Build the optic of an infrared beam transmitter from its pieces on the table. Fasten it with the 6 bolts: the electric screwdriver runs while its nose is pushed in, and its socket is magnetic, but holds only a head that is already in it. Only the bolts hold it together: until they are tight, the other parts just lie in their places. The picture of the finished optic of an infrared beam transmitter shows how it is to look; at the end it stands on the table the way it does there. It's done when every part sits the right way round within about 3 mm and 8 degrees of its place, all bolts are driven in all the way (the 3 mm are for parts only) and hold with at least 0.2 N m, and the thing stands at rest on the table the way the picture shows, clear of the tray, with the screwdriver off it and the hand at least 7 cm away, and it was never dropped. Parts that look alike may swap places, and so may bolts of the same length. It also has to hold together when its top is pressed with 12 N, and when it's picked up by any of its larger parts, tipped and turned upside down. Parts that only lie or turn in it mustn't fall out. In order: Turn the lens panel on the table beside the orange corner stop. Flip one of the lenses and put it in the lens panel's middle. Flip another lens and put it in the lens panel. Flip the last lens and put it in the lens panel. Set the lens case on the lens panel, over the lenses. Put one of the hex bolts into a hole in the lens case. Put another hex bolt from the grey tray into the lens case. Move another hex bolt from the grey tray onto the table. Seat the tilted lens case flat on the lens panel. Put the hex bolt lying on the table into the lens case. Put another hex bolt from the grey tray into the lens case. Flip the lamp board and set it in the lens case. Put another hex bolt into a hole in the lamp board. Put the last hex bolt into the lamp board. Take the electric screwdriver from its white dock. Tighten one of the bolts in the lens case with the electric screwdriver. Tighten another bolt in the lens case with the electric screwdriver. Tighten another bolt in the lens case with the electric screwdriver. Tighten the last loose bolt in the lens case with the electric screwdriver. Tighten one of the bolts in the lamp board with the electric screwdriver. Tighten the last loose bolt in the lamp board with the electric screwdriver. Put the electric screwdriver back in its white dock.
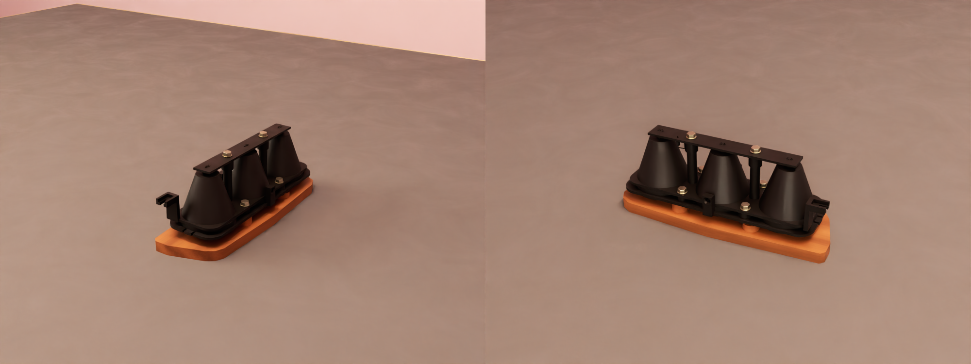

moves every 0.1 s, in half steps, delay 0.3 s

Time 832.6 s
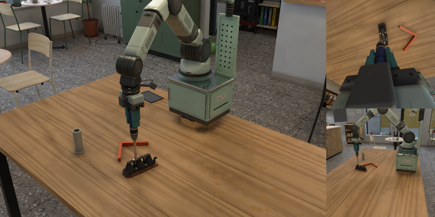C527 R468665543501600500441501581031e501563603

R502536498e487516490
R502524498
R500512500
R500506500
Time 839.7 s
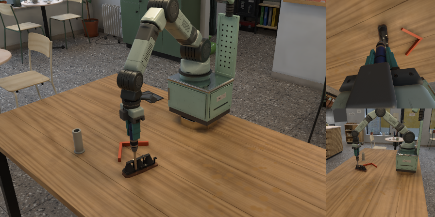C527 R467678543500600500441500581031e498569599

hold
hold
hold
hold
hold
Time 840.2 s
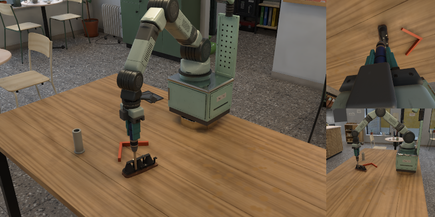C527 R467678543500600500441500581031e498569599

hold
hold
hold
hold
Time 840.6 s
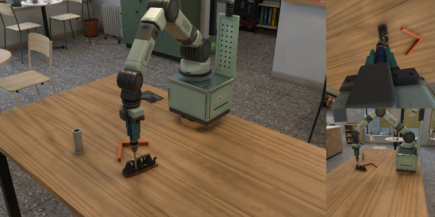C527 R467678543500600500441500581031e498569599

hold
hold
hold
hold
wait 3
